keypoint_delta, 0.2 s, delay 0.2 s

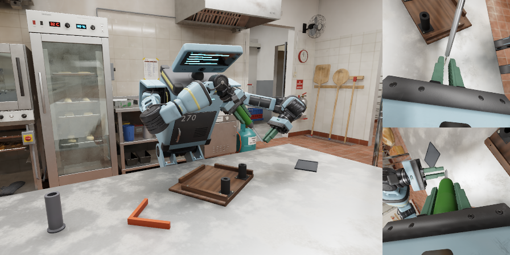R 241 164 1071, 61 77 19, -70 64 -31, 33. L 353 273 1109, -69 69 -21, -30 -1 95, 11. Base. Camera 421, 0 19 98, 100 1 0

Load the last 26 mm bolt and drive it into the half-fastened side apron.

R516488491467536489472512493 L510440530538534512539534512 B500500500
